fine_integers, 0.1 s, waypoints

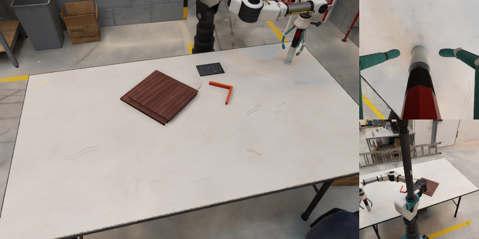R 559 148 856, 1 0 -100, -1 -100 0, 86, tips 0 -49 200, 43 25 200, -43 25 200. Base. Camera 1071 -1282 1783, -47 46 -76, 69 72 1
55887,14817,85598,-31414,195,-164,8610,0,-4860,19972,4331,2543,20009,-4290,2472,19982,0,0,0

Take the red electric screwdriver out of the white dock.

55891,14815,85664,-31430,178,41,6374,0,-3633,18381,3290,1903,18744,-3247,1852,18528,7,24,-3
